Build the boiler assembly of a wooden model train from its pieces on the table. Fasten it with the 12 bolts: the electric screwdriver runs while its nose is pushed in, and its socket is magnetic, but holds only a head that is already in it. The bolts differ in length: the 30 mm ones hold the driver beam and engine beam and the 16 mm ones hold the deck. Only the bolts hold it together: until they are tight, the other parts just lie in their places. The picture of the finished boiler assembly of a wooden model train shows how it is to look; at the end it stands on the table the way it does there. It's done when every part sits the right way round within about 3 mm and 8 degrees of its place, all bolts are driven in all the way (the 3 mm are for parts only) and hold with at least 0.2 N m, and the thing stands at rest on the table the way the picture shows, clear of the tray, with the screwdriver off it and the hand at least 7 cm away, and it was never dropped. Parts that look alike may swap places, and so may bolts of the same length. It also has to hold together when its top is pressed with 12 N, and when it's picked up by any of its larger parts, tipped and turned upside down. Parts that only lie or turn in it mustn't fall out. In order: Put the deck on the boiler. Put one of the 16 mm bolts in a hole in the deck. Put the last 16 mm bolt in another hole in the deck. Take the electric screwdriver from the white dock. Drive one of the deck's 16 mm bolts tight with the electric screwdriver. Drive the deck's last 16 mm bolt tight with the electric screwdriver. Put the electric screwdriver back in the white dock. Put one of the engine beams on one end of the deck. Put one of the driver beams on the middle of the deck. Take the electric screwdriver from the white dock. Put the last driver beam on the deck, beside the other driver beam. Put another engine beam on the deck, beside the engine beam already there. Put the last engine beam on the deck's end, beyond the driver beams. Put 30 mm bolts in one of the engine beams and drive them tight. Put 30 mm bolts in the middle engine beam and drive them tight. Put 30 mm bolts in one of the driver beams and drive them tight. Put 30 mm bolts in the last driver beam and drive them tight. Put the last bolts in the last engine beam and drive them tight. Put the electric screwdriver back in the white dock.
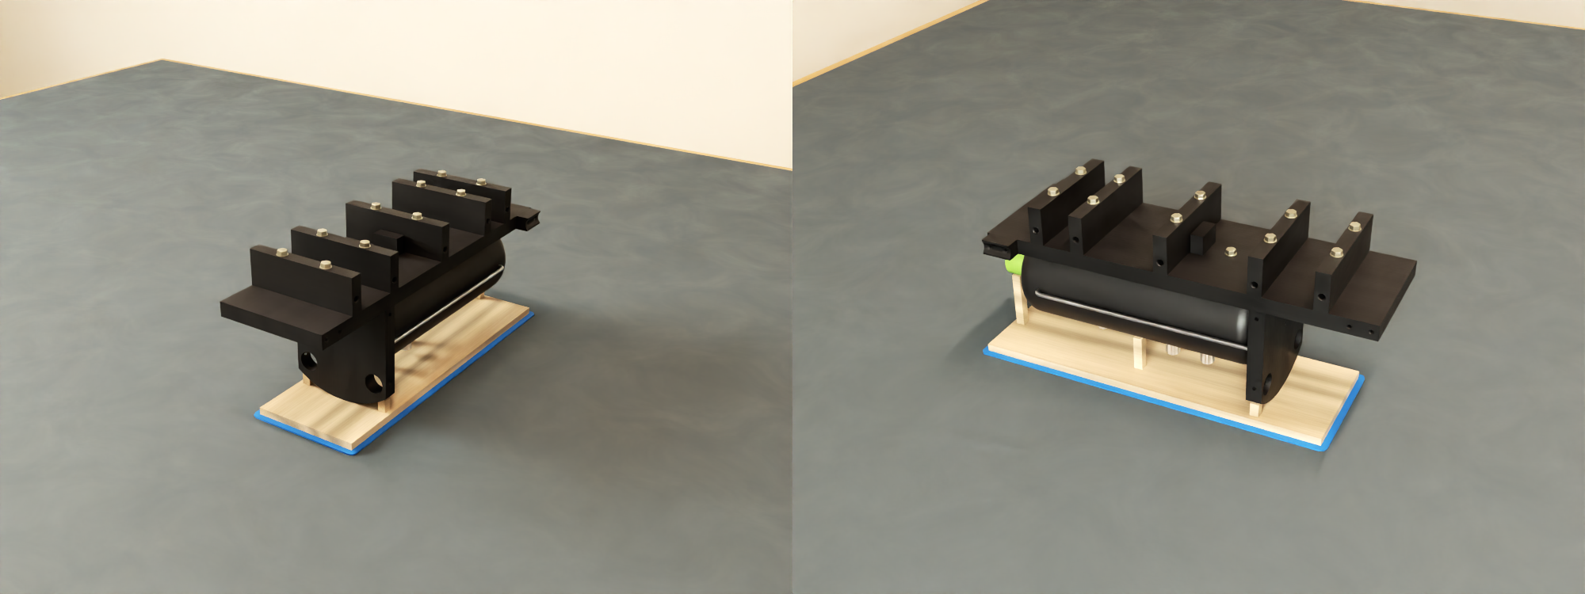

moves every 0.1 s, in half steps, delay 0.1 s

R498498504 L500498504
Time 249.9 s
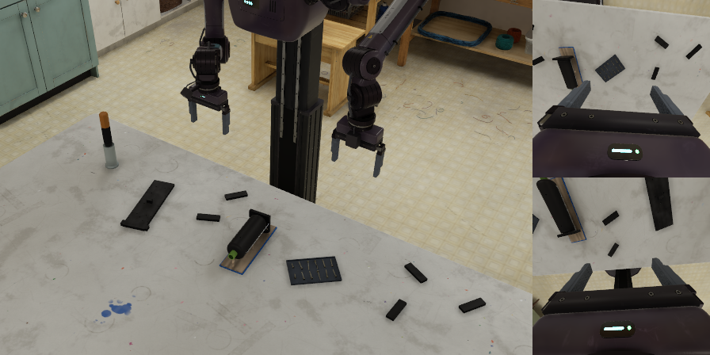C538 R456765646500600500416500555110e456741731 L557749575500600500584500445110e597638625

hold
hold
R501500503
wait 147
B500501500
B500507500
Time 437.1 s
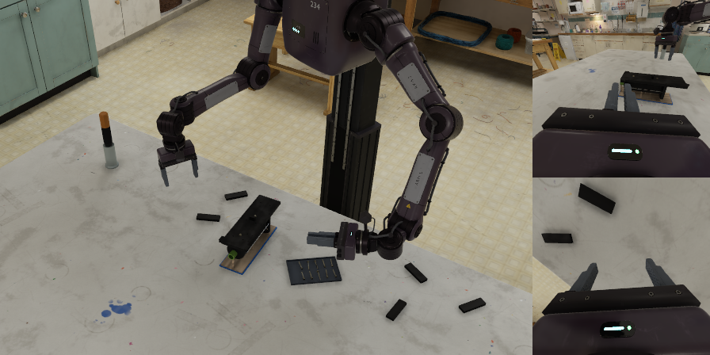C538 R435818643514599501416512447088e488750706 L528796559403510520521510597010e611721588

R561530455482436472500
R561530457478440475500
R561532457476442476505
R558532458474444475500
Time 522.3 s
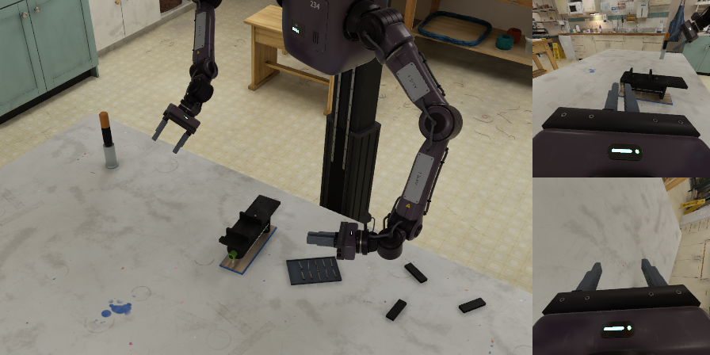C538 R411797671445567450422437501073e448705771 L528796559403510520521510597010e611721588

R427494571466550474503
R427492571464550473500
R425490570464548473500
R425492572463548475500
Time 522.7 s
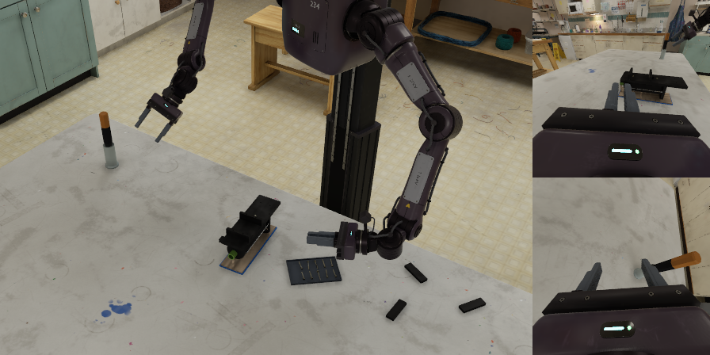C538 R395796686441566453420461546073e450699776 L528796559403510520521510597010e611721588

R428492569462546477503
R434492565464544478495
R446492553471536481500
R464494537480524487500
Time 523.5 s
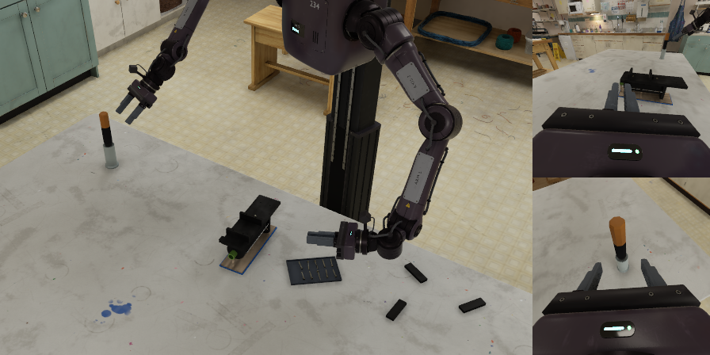C538 R375794704436564457444500583071e452696778 L528796559403510520521510597010e611721588

R502498501
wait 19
R500500500
R495510498
R486520492
R477534483e485536469
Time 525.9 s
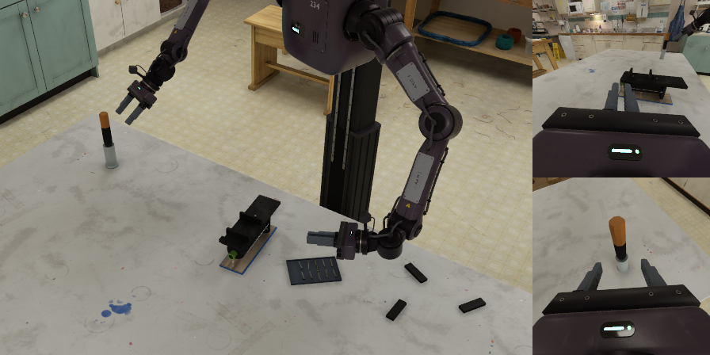C538 R374796704436564457444500583071e451698777 L528796559403510520521510597010e611721588

R469544480
R468542477
R470534478
R471524481
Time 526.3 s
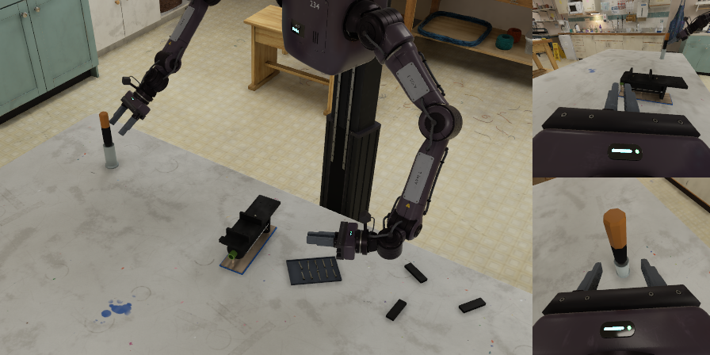C538 R368805699436564457444500583071e448708768 L528796559403510520521510597010e611721588

R473516482
R475510482
R480508487
R488504493
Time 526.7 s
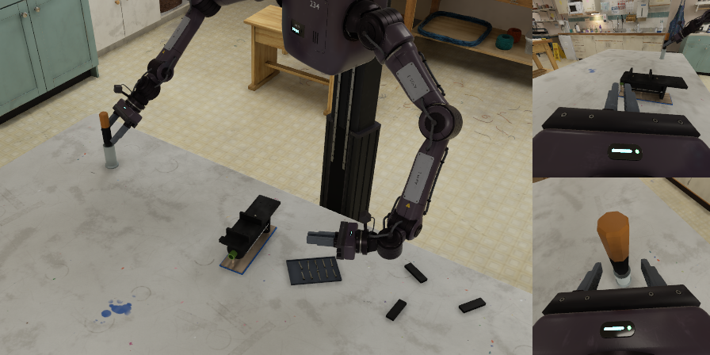C538 R361809694436564457444500583071e447713762 L528796559403510520521510597010e611721588

hold
hold
R503498503500500500460
R501498503500500500460
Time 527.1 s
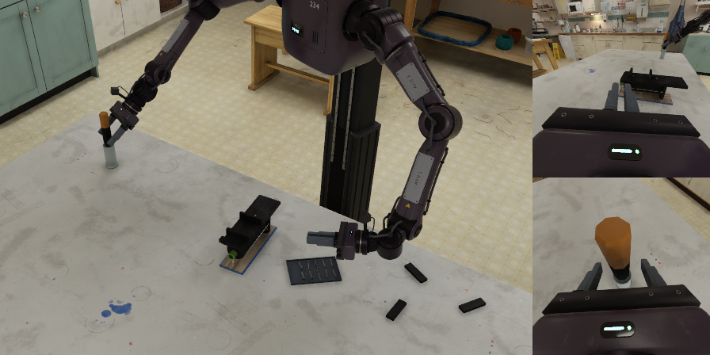C538 R360809694436564457444500583071e446713762 L528796559403510520521510597010e611721588

R502498501500500500460
hold
R502498501500500500460
R501498503500500500460
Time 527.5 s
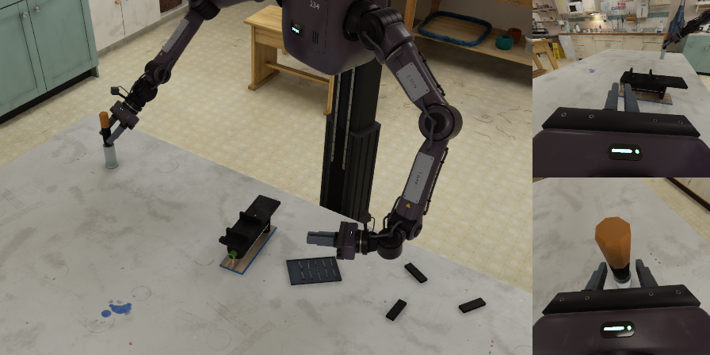C538 R360809694436564457444500583038e446713762 L528796559403510520521510597010e611721588

R502498501500500500470
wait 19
R501496503
R501484503
R499468502
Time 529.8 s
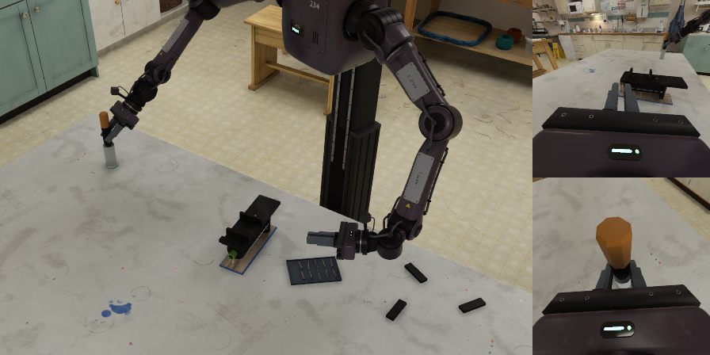C538 R360809694437564457444500583028e446712762 L528796559403510520521510597010e611721588

R500456500
R502446501
R504432502
R502418501
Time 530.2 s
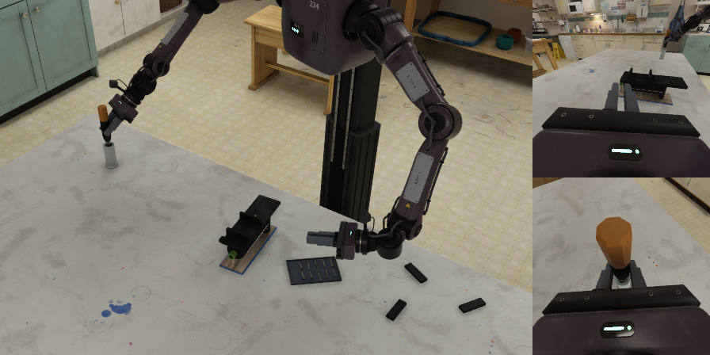C538 R360799694437564457444500583028e447706768 L528796559403510520521510597010e611721588

R502418501
R502426501
R503444499
R503462499
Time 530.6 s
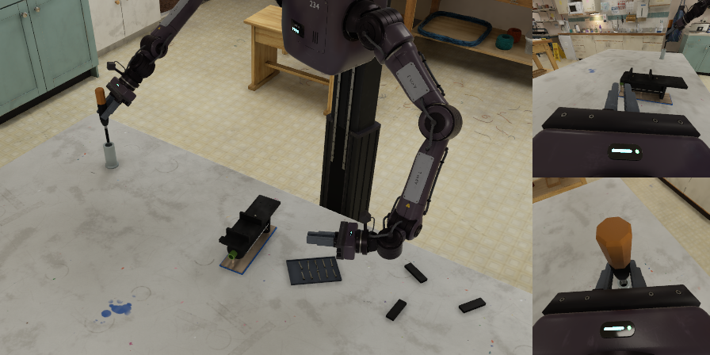C538 R360783694436564457444500583028e448697773 L528796559403510520521510597010e611721588

R502482501
hold
hold
hold
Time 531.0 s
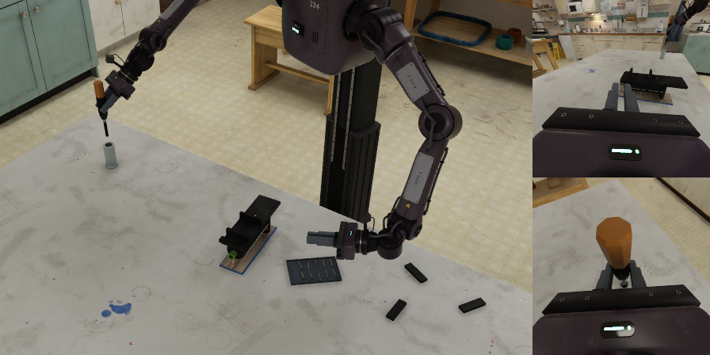C538 R360780694437564457444500583028e448697774 L528796559403510520521510597010e611721588

hold
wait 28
R514496508499490502500 L508504497511496494500
R530496516499476502500 L514508493525492487500
R547498527500460500500 L523512488539488482500
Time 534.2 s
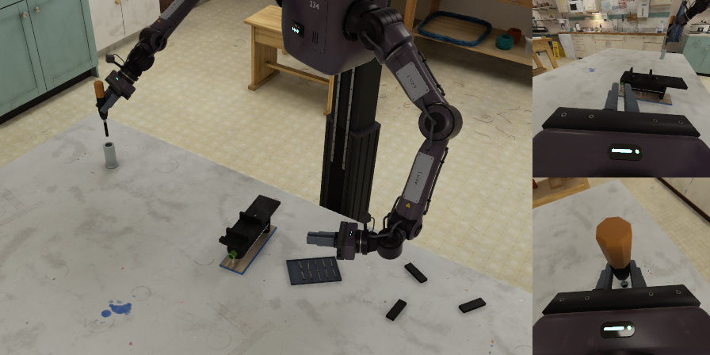C538 R362780695439564454439500580028e449694776 L528797558403512519519503598010e613719587

R561496536500448500500 L531516485550484476500
R569496541500442500500 L533520484555480474500
R571498542498440499500 L532520481557476475504
R569498541498442499500 L532520481559472476500
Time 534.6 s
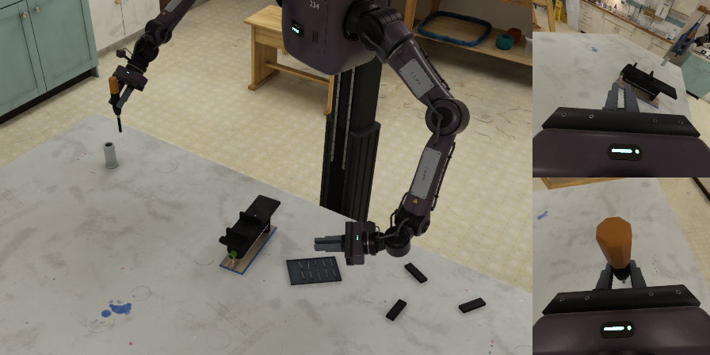C538 R375780702461564434413499550028e453687782 L534801555404523513503464593010e616714587

R566498540500444500500 L532520481556472477506
R553500534500454500500 L534520482555470479500
R538498523500470500500 L534520482557466479508
R523498512500484500500 L535522480559462480500
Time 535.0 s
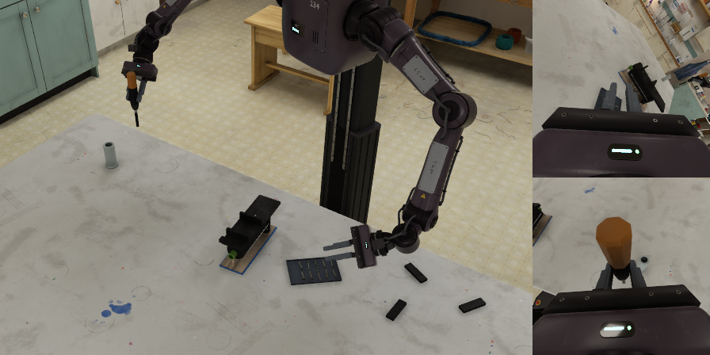C538 R387780710488564424401500515028e454684783 L541805551407537504475429566022e620710587

L538522479559460480512
L540524478561456481500
L542524479560450483515e504484495
L541526481559448485500
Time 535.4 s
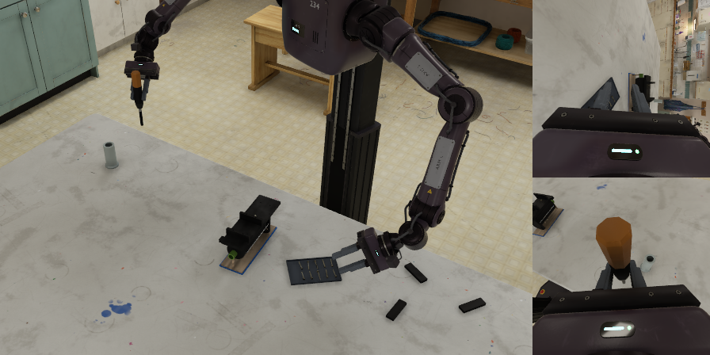C538 R389780711492564424401500511028e454684783 L549811546414550495450415517043e622706586

L541524477558446486516
L543524477557442490500
L544522480554440491513
L542522479552438492500
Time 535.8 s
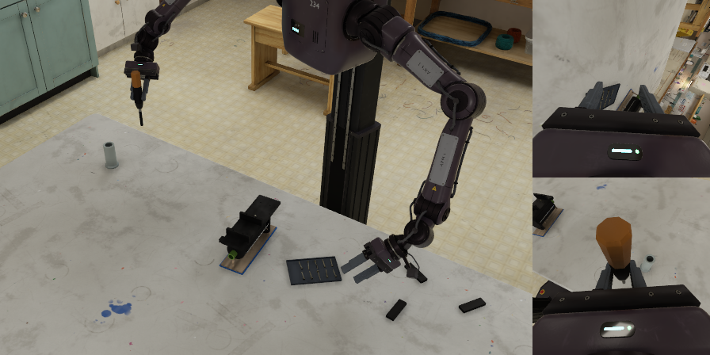C538 R389780711492564424401500511028e454684783 L558816541423562485448426457073e623704587

L542522479549436493507
L542522479546436494500
L539522480543436497504
R502496501 L539522482538438499500
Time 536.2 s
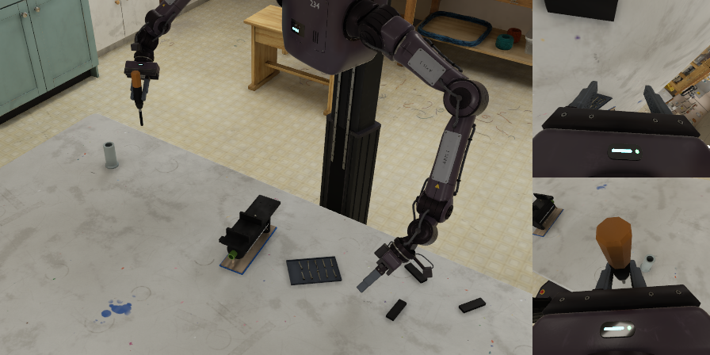C538 R389780711491564424401500511028e454684783 L567821536436573476477452415089e624703587

L538520484535440500500
L537518481532440501500
L534518482528438501500
L536516483525438502500
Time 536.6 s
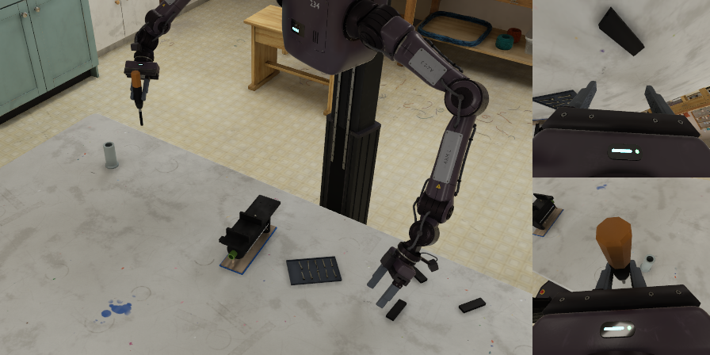C538 R389780711491564424401500511028e454684783 L575826532449580469521476405089e625704589

L536516483524438504504
L534516482522438505500
L535518485519440506500
L530512487515452506500
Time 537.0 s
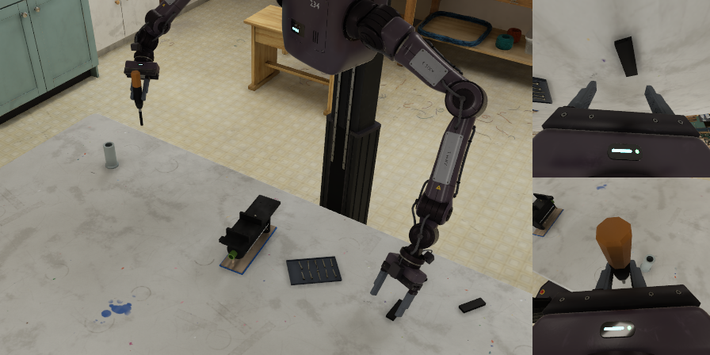C538 R389780711491564424401500511028e454684783 L582830528463585463563494423093e626707591

L518508493509466504497e497508501
L511504496504482502500
L503500497500494500500
hold
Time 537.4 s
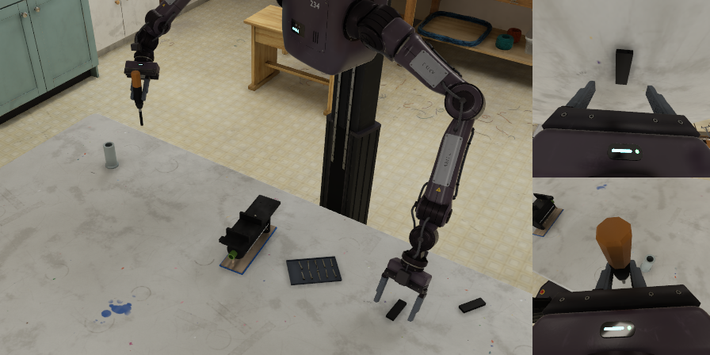C538 R389780711491564424401500511028e454684783 L586832526469586460579500438093e625708591

hold
hold
hold
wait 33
L503498503503494499500
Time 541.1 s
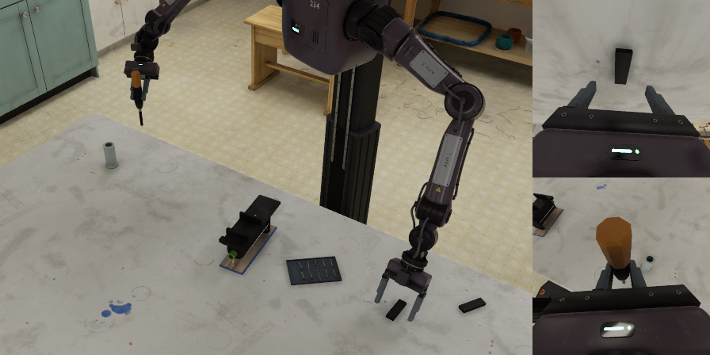C538 R389780711491564424401500511028e454684783 L586832526469586460579500438090e625708591

L505496504503480497500
L505496504504462495500
L507496505505446493500
L508496508504436491500
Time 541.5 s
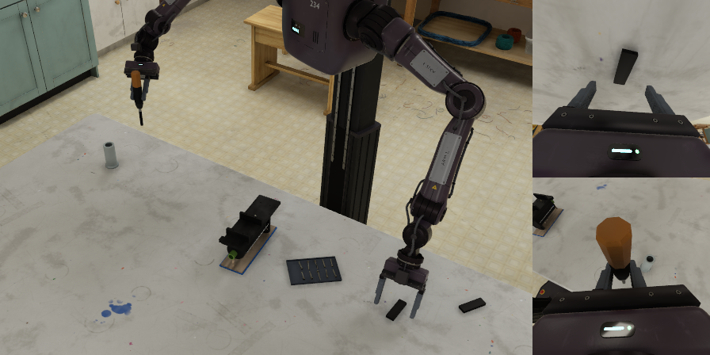C538 R389780711491564424401500511028e454684783 L587831527483589457592498462090e626708592

L507496510500428491500
L507496510493424490500
L509498509489424491500
L509500509484426491500e473566525
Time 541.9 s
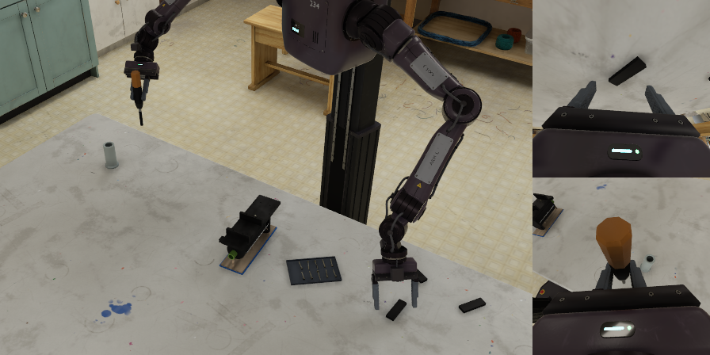C538 R389780711491564424401500511028e454684783 L588831528516587453598492518090e624717596

L509502510480428491500
L509504510475432491500
L509506510473438492500
L507504510475450493500
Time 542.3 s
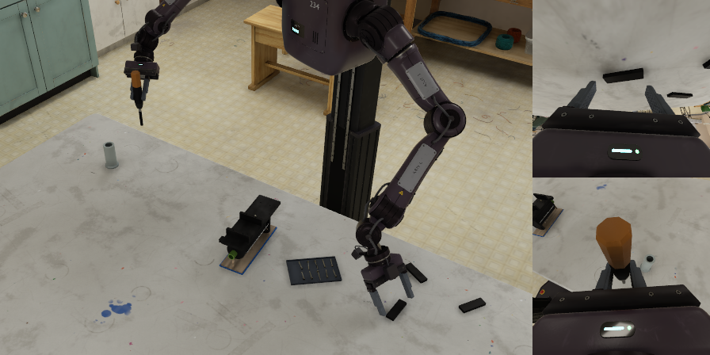C538 R389780711491564424401500511028e454684783 L590832530545577455575495566090e616731602

L504502506480464496500
L503502503486478496500
hold
hold
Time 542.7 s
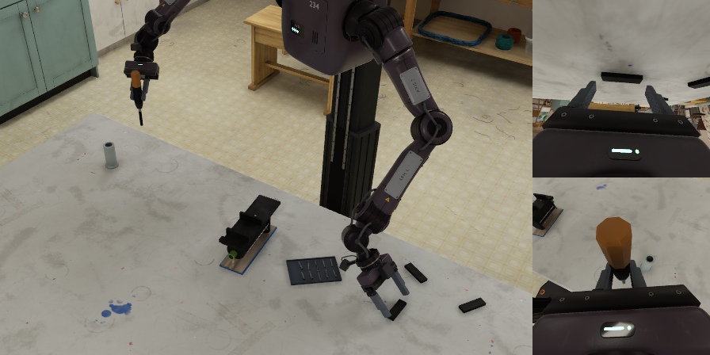C538 R389780711491564424401500511028e454684783 L590832531556571456561500579090e611735602

L504500500
hold
L502500501500500500500
L502500501
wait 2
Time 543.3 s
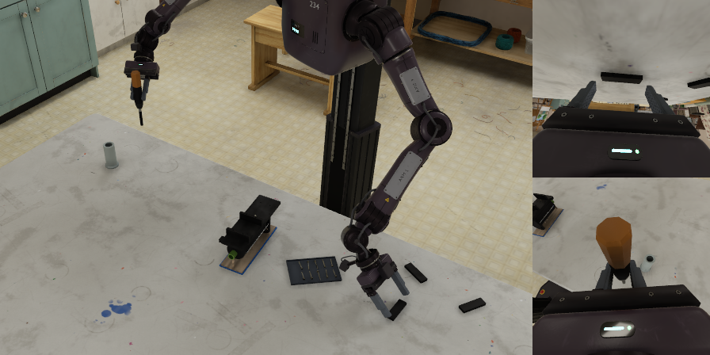C538 R389780711491564424401500511028e454684783 L590832531556571456562500579090e611735602

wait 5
L503504499
L503512499
L502516501
L502514501
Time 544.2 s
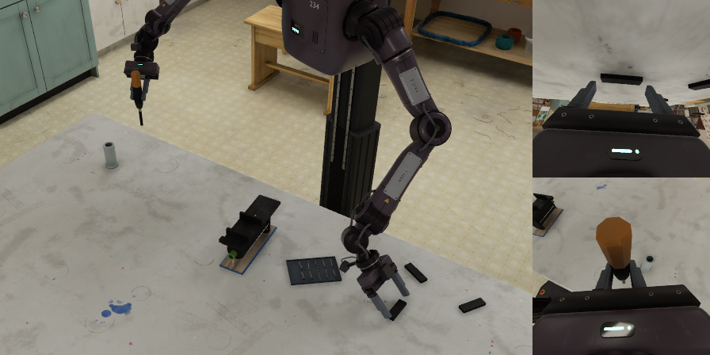C538 R389780711491564424401500511028e454684783 L590834531556571456562500579090e609736602

L501508498
hold
L502500501
L502500501500500500460
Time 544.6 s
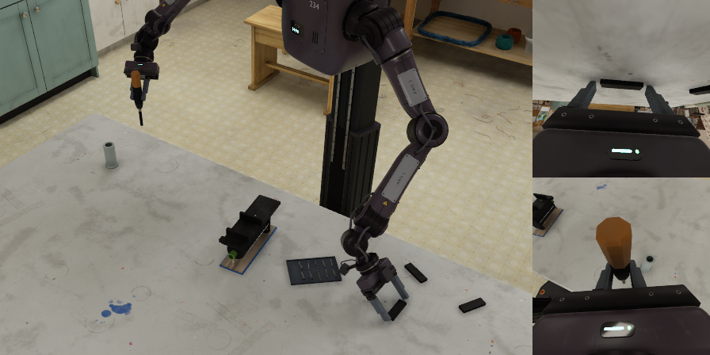C538 R389780711492564424401500511028e454684783 L590835531556571456562500579090e608736602

L502500501500500500460
L502500501500500500460
hold
L502500501500500500460
L502498501500500500490
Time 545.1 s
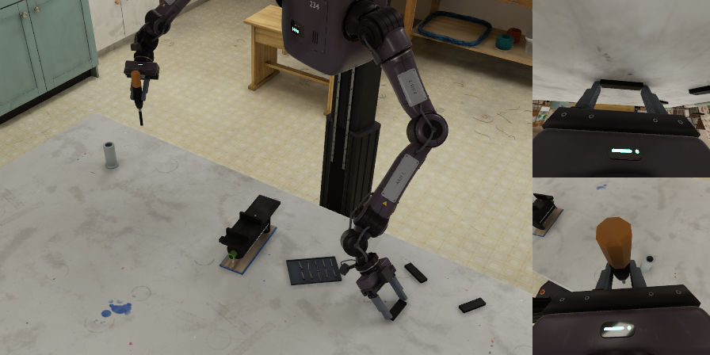C538 R389780711491564424401500511028e454684783 L590836531556570456562500579073e608736602

L502500501499500502490
L503500499499500502490
hold
hold
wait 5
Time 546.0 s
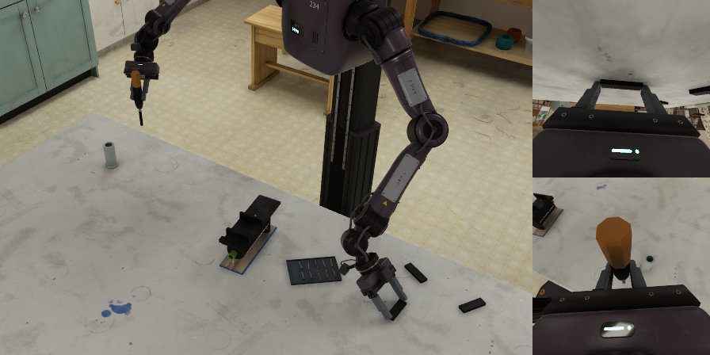C538 R389780711492564424401500511028e454684783 L590835531556571456562501579073e608736602

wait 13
L502488501
L500470504503502499500
L488460512511516494500e526480496
L471460526521536487500
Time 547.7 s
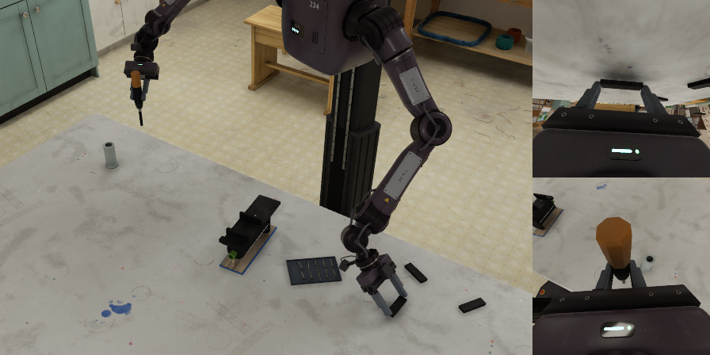C538 R389780711492564424401500511028e454684783 L588830532554571456566497575073e612734602

L460462537527548483500
L454466541530554482500
L452468540529556480500
L454470541527556479500
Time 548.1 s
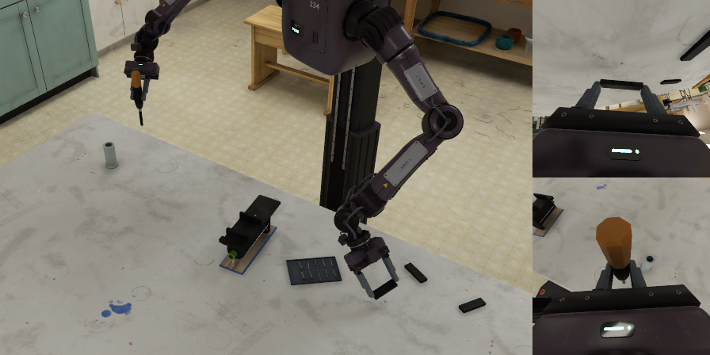C538 R389780711492564424401500511028e454684783 L578822541546574451587473541073e618728600

L452472540527556479500
L454474541525556478500
L450474544523558477500
L446474544522562475500
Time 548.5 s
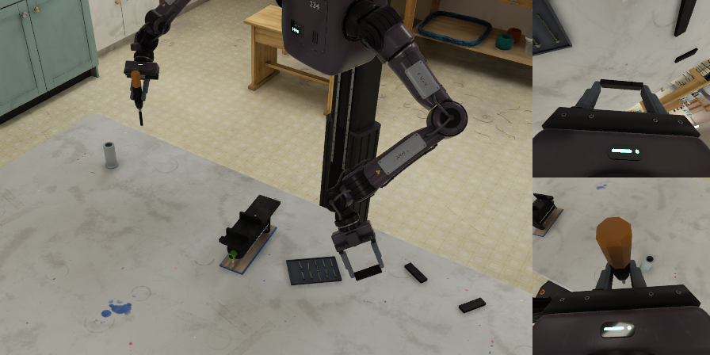C538 R389780711491564424401500511028e454684783 L567816550536577447589454494073e619725597

L442476547521566472500e480494476
L441478549522568470500
L441480549520570469500
L442484547516570470500
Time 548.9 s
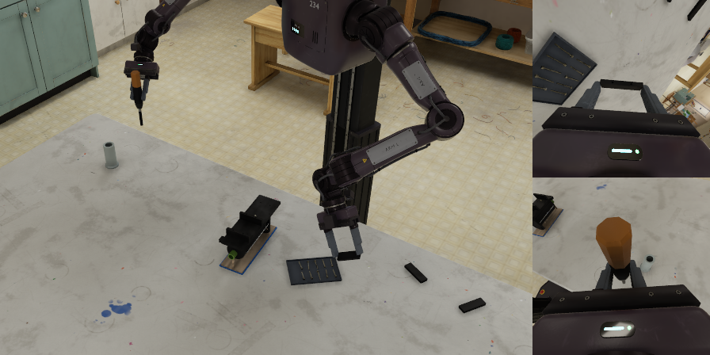C538 R389780711492564424401500511028e454684783 L553811561524579443560442445073e614724593

L442484547513570471500
L441484549511570470500
L442484551507570468500
L443484549506570467500
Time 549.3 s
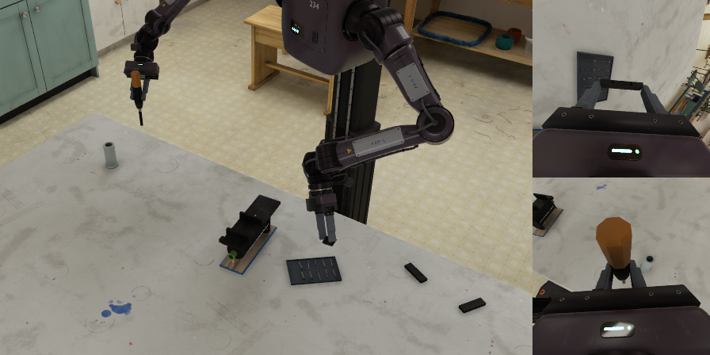C538 R389780711492564424401500511028e454684783 L540808572511579440507439421073e607725588

L443484549504570467500
L443486549502570466500
L441486550499570467500
L441486550497570466500
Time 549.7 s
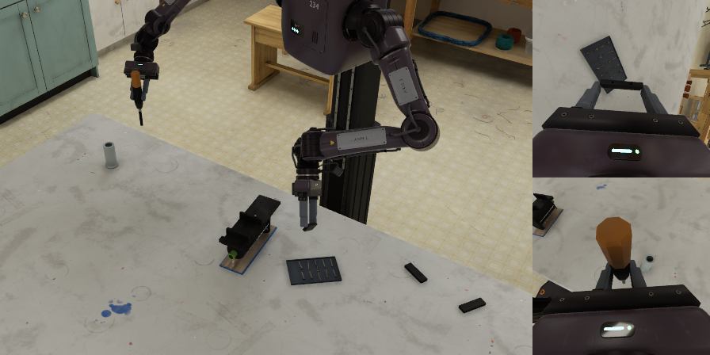C538 R389780711492564424401500511028e454684783 L527804583498579438450446433073e597729587

L444488547493566466500e449524506
L449492545492562468500
L452494544491560470500e449510497
L451496542489558471500
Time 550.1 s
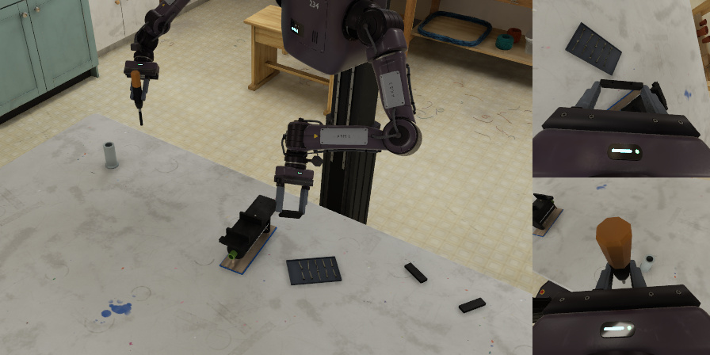C538 R389780711491564424401500511028e454684783 L514802594487577437413461470073e586734588

L452498540487558470500e444508497
L451500542487558470500
L453502543486556472500e437500499
L453502543483556473500e434494497
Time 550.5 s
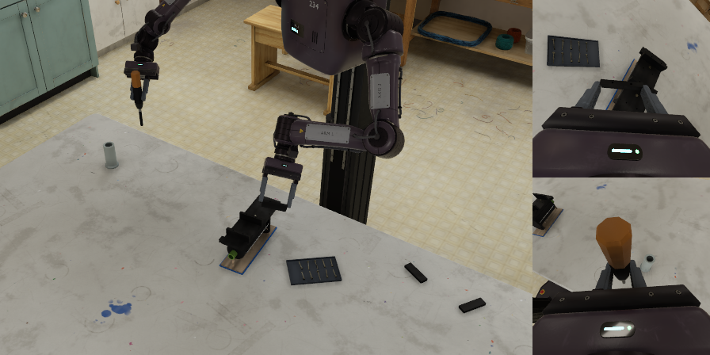C538 R389780711492564424401500511028e455684783 L503803603476574437403482515073e573735588

L460514537484548476500e430488495
L469528530487536481500
L483534519492522488500
L495532507498510495500
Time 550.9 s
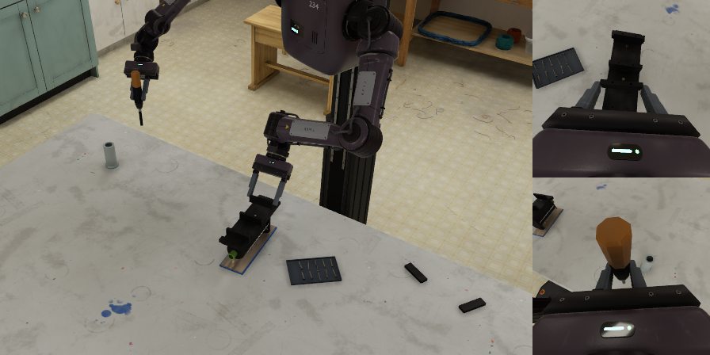C538 R389780711492564424401500511028e455684783 L495808610469571437410499543073e558732588

L502522501
L504510500
hold
hold
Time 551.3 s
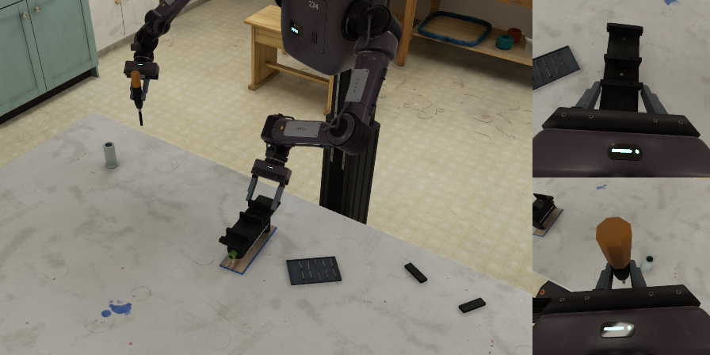C538 R389780711492564424401500511028e455684783 L495811610469572438410500544073e554730588

hold
hold
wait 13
L503500499
L503504499499502502500
